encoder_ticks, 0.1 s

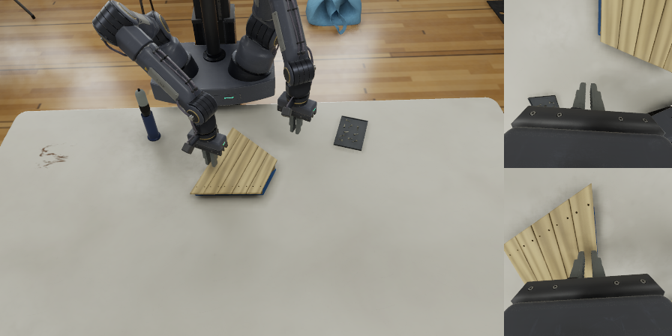R joints -14 57 19 87 -43 56 -98, 485 14 65, 1 0 -100, -43 -90 -1, 12. L joints -32 31 -53 115 7 40 129, 396 285 111, 0 0 -100, -51 -86 0, 8. Torso joints 478. Base. Camera 1290 173 1011, -63 -2 -77, 1 100 -4
1894,2700,2269,3035,1559,2680,928,12,1680,2397,1448,3356,2130,2499,3516,8,478,0,0,2048

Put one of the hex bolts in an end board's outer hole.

1874,2687,2271,2994,1606,2719,996,17,1778,2359,1482,3356,2083,2489,3340,19,478,0,0,2048
